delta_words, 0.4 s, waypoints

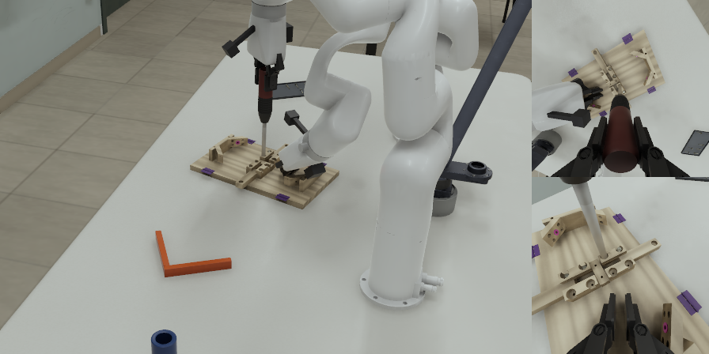R 91 854 1489, -35 71 61, 87 0 49, 11. L 27 656 1549, 0 100 1, -50 0 87, 34. Camera 896, 2 51 86, 100 -4 0

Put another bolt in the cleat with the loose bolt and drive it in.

R right 1 down 5 away 2 tipaway 0 close 1 L left 1 up 12 away 1 tipaway 0 close 34
